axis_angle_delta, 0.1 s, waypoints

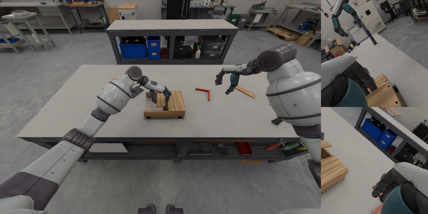R 678 -372 295, 0 1 -100, 96 26 0, 66, tips 21 15 153, 30 102 155, 6 101 154. L 692 -6 162, -1 -21 -98, 0 98 -21, 57, tips 21 -16 153, 30 -93 154, 6 -94 155. Base. Head 0 50. Camera 179 0 705, 64 0 -77, 0 -100 0

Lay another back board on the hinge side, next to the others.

right position: 0.0 0.0 0.0; rotation: 0.92 -0.39 0.10 0.1; gripper: 6.7; thumb: 0.0 0.0 0.0; index: 0.1 0.0 0.0; middle: 0.0 0.0 0.1
left position: 1.5 -1.3 -3.6; rotation: -0.89 -0.45 0.00 1.1; gripper: 4.3; thumb: 0.1 -1.8 -0.2; index: -0.1 1.2 -0.2; middle: 0.0 0.6 -0.1
base: 0.0 0.0 0.0
head: -0.4 -0.4
